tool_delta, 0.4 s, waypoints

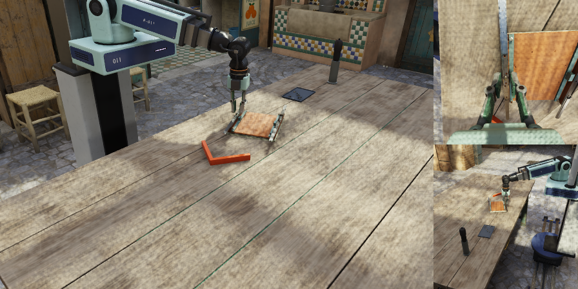R 77 551 1241, 0 100 0, 95 0 -32, 18. Base. Camera 610, 0 50 87, 100 0 0

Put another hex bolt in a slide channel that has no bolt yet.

R502501492500500500499 B500500500
